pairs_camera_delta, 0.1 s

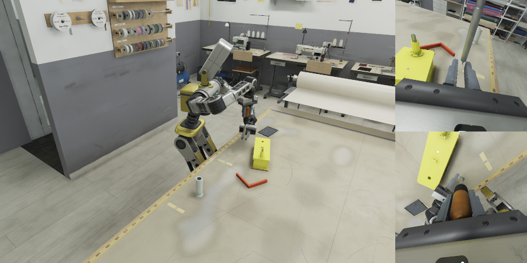R 303 -104 1607, -1 87 48, -89 21 -41, 33. L 306 41 1696, -38 61 -70, -92 -19 34, 15. Base. Camera 982, 1 -88 -48

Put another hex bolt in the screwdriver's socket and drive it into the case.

R: position x=+0 y=-1 z=-2 rotation rx=+0.1 ry=+0.0 rz=+0.0 grip=-33 | L: position x=+1 y=-2 z=+3 grip=-1
